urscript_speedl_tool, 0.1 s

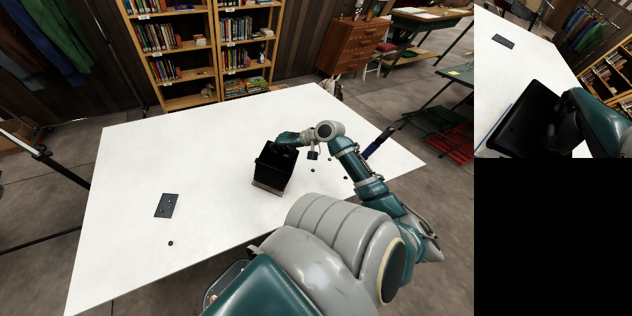R 180 529 427, -8 99 8, -87 -11 47, 14, tips 17 25 106, 17 64 108, 6 44 74, -10 40 66, -21 39 59. Base. Head -40 52. Camera 714, 0 79 61, 100 0 0

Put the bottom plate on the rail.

speedl(in_tool([0.007, 0.006, -0.023, 0.00, 0.00, 0.00]), a=5)
rq_move(212)
set_thumb([0.000, 0.000, 0.000])
set_index([0.000, 0.000, 0.000])
set_middle([0.000, 0.000, 0.000])
set_ring([0.000, 0.000, 0.000])
set_little([0.000, 0.000, 0.000])
set_base([0.000, 0.000, 0.00])
set_head([0.00, 0.00])
